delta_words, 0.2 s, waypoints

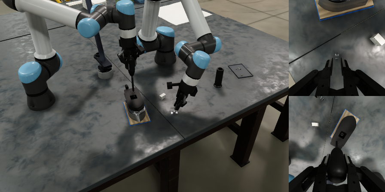R -99 618 1046, -1 100 0, -71 -1 -70, 35. L 126 807 942, -35 94 0, 1 0 100, 21. Camera 865, -3 62 78, 100 5 0

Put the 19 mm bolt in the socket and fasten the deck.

R right 2 down 1 tipaway 0 close 35
